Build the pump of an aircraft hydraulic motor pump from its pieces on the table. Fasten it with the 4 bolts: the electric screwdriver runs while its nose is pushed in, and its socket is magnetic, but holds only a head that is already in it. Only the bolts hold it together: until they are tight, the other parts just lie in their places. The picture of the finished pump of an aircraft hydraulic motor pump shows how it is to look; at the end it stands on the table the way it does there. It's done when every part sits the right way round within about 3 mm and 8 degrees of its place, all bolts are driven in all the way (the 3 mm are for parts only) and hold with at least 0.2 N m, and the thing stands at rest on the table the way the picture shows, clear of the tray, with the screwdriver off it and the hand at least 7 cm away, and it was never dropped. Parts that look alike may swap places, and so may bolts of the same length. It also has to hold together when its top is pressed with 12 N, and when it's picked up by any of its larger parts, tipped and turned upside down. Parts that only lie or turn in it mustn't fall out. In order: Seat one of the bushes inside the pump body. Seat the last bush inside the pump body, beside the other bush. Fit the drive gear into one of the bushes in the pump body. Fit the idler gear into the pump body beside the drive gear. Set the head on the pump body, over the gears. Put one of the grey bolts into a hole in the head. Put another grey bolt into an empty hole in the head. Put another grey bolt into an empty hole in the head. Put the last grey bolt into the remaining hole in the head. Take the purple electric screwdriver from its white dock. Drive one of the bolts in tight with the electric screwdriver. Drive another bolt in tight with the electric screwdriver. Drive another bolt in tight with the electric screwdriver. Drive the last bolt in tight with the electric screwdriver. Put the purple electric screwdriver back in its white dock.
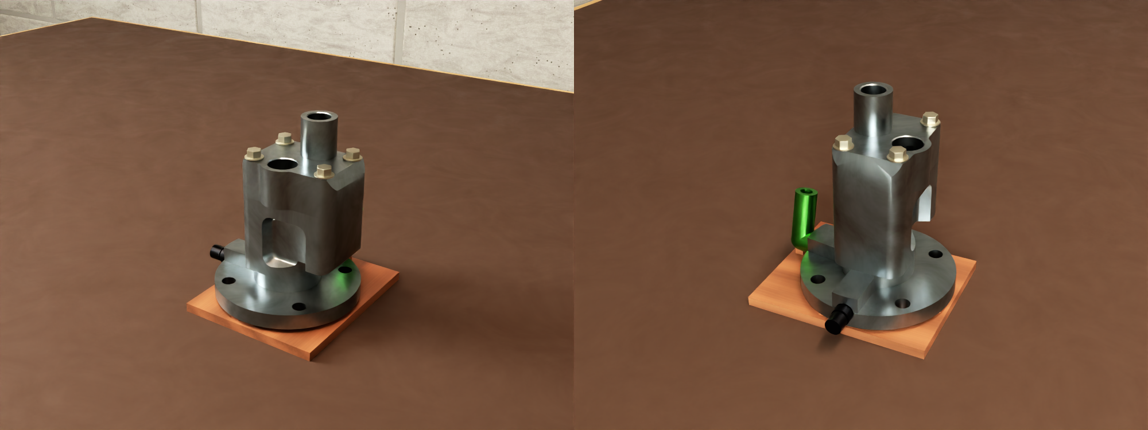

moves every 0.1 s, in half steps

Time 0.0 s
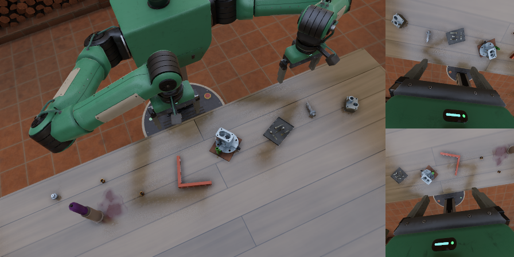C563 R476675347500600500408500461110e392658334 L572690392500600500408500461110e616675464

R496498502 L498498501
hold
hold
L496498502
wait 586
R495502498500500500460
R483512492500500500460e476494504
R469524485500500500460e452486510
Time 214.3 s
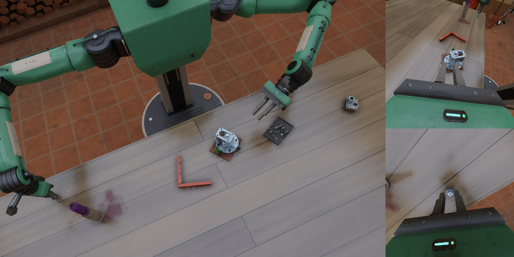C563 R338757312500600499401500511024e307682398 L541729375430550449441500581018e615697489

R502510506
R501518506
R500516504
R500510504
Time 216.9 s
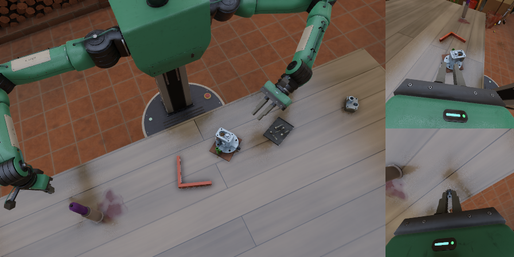C563 R344743315500600499400500507011e306681401 L541729375430550449441500581018e615697489

R576426528500490500500
R583436530502490499500
R587448525502490499500
R591458524500490500500
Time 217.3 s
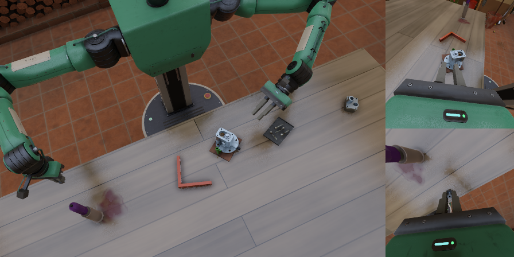C563 R362731321500600499400500499011e307681397 L541729375430550449441500581018e615697489

R593464529500488500500
R595466537500488500500
R596472539502488499500
R601476537501488497500
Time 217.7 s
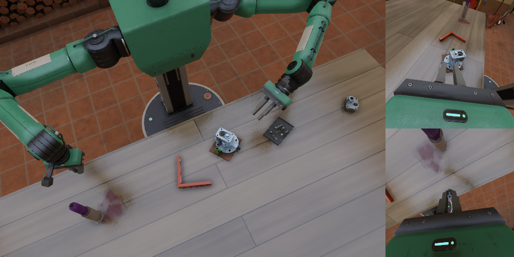C563 R382725328500600500400499491011e310682389 L541729375430550449441500581018e615697489

R603480536501486497500
R603484536500486500500e540494430
R605490535500486500500
R607492534500486500500e555490420
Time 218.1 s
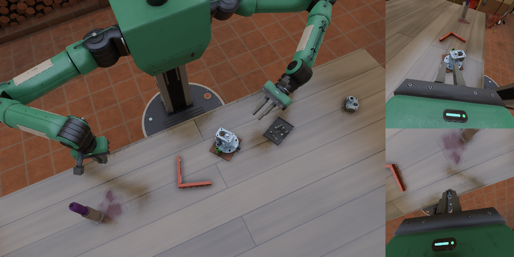C563 R404722335500600499402499481011e319681374 L541729375430550449441499581018e615696489

R603492536500486500500 Le501508497
R601488537499486498500e569486422
R600490535501488497500 Le501510497
R599490533499488498500e581478426
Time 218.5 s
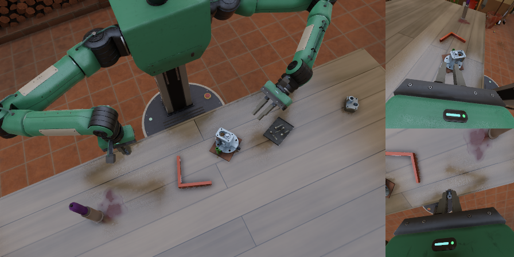C563 R426720342500600500404500471011e333679357 L541729376430550449441500581018e615696489

R598502536500486500500 Le501512497
R599496533500486500500e595482433
R595502533502486499500
R596494530499488498500
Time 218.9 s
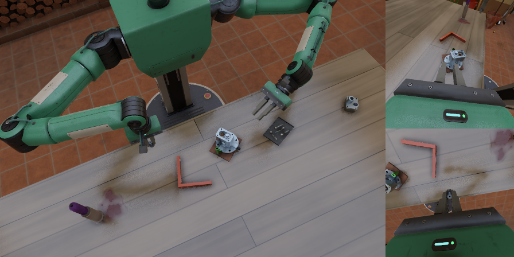C563 R447720349499600500408499462011e353677343 L541729375430549449441499581018e615698489

R599498531499488498500
R602500530500488500500
R604504529500488500500e617492462
R603508532499488498500
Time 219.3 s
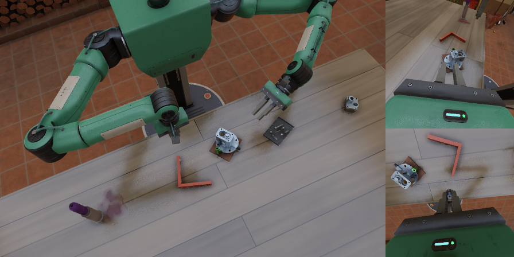C563 R469721355499600499411499454011e377675333 L541729375430549449441499581018e615698490

R600508535499488498500
R600510535499488498500
R602512534499488498500
R600518535501490497500e611504500
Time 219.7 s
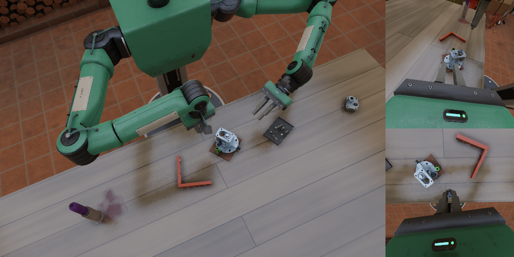C563 R488723362499600499415499447011e402675330 L541729376430549449441499581018e615697490

R595528533500492500500 Le500500496
R584538529499492498500e592518510
R569552523499492498500
R548550514499494498500
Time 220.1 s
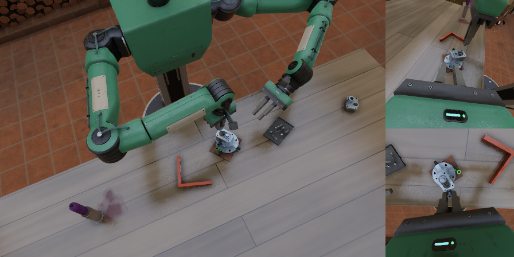C563 R508733368499600499419499442011e422678332 L541729376430549449441499581018e615696489

R521548508
R504534500
R496520500
R496510500
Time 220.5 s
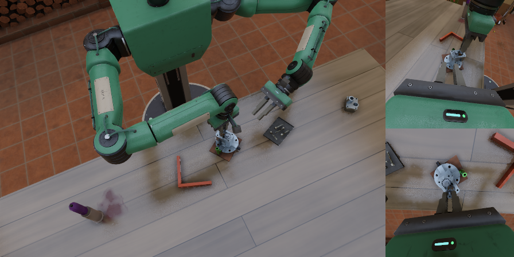C563 R510740369500600499419499441011e425683332 L541729376430549449441499581018e615696489

hold
hold
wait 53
R498498501500498500500
R496500500500496500500
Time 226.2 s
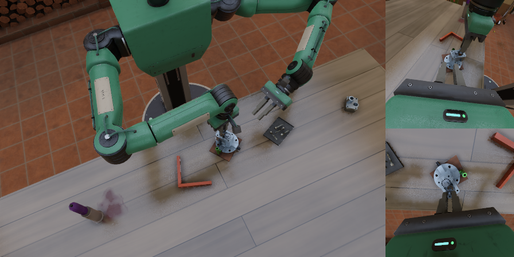C563 R510740368499600499419499441011e425683332 L541729376430549449441499581018e615696489

R496504500499492498500
R496508500501492497500
R496508500502494499500
R496506500500496500500
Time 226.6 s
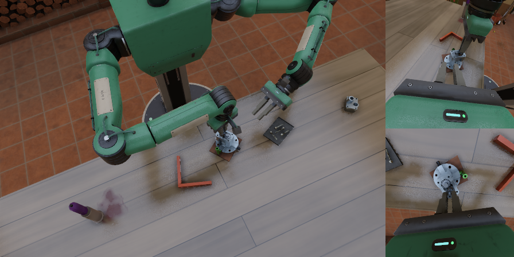C563 R510741368500600500422500437011e424684332 L541729376430549449441499581018e615696489

R498506501
R498506501
R498506501
R496506502
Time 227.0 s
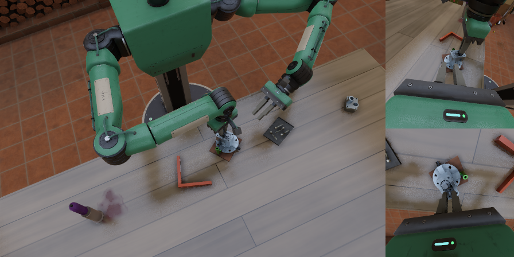C563 R510743368500600499423500436011e424685332 L541729376430549449441499581018e615696489

R496506502
hold
R498504501
R496504502500502500500
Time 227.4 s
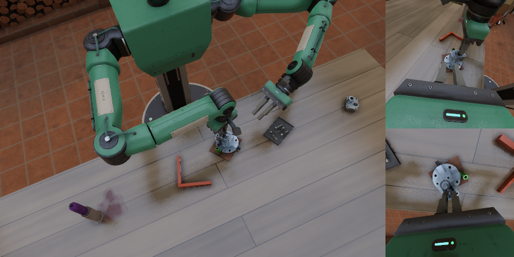C563 R510744368500600499423500436011e424686332 L541729376430549449441500581018e615696489

R496506502500504500500
R496508502500506500500
R496508502500506500500
R496508502500506500500
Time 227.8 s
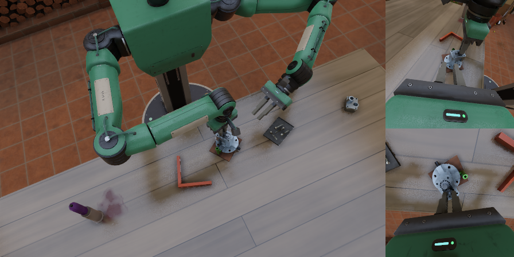C563 R509744368500600499421500438011e424686332 L541729376430549449441500581018e615696489

R496508502500506500500
R496508502500508500500
R496510502500508500500
R496510502500508500500
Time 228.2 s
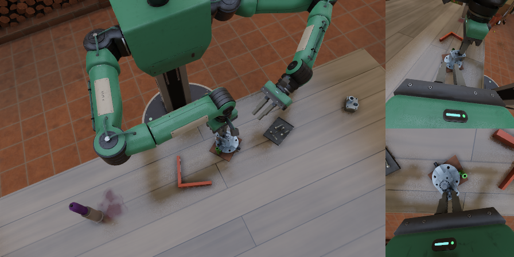C563 R509744368501600499418500443011e424686332 L541729376430549449441499581018e615696489

R498498501500500500500
hold
hold
R496498502
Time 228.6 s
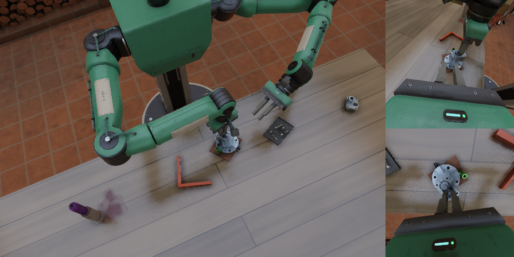C563 R510744368500600499418500443011e424686332 L541729375430549449441499581018e615696489

hold
hold
hold
hold
R496494502
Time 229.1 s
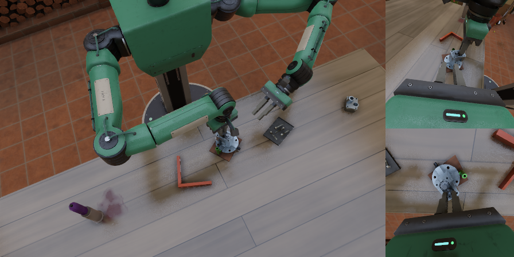C563 R509744368500600499418500443011e424686332 L541729376430549449441499581018e615696489

R496488502
R498488501500502500500
hold
hold
hold
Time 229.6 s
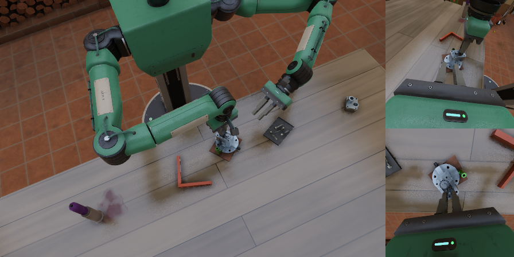C563 R509742368500600499418500443011e424685332 L541729376430549449441499581018e615696489

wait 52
R498498501500498500500
R498500501500494500500
R500500500499488498500
R501502502499484498500
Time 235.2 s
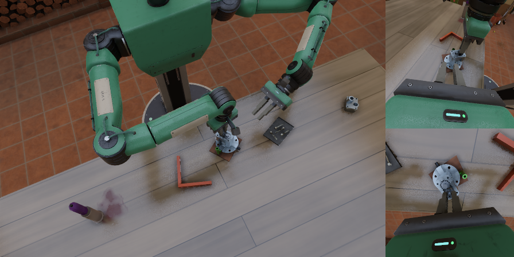C563 R510743368501600499421500439011e424685332 L541729376430549449441499581018e615696489

R499502503499486498500
R498502501499490498500
R498502501
R496504502
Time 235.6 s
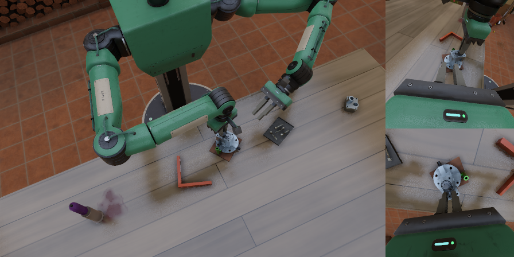C563 R510743368502600498425500434011e424686332 L541729376430549449441499581018e615696489

R496504502
hold
R496502502
R496502502500502500500
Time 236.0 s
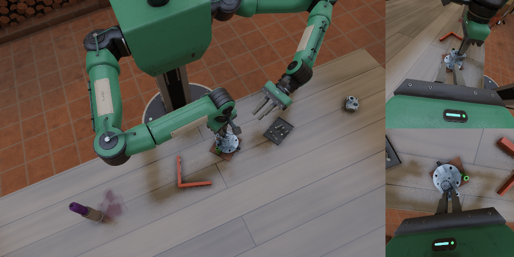C563 R510744368502600498425500434011e423686332 L541729376430549449441499581018e615696489

R496502502500506500500
R496500502500508500500
R496500502500510500500
R498500501502510499500
